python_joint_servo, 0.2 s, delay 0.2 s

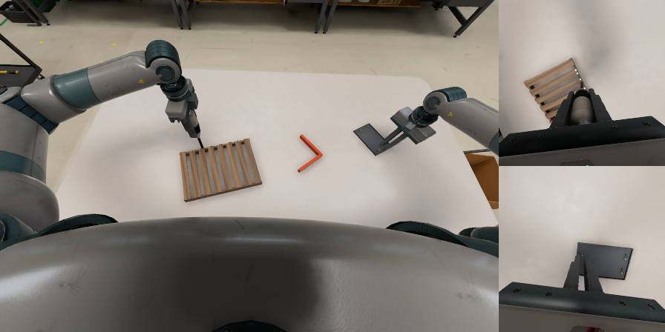R joints 42 68 -58 86 -107 75 -101, 535 -573 38, 0 -1 -100, 89 45 0, 11. L joints 65 45 -73 120 -106 98 -20, 506 210 167, 0 1 -100, 100 -3 0, 36. Torso joints 767. Base. Camera 116 0 709, 42 1 -91, 2 -100 0
right.servo_j([0.728, 1.179, -1.008, 1.495, -1.860, 1.312, -1.770])
right.gripper.move(0.011)
left.servo_j([1.127, 0.780, -1.269, 2.102, -1.851, 1.711, -0.345])
left.gripper.move(0.036)
torso.move(0.767)
base.move(0.000, 0.000, 0.000)

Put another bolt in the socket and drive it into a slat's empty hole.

right.servo_j([0.728, 1.178, -1.009, 1.493, -1.860, 1.313, -1.771])
left.servo_j([1.114, 0.780, -1.276, 2.093, -1.866, 1.698, -0.352])
left.gripper.move(0.000)
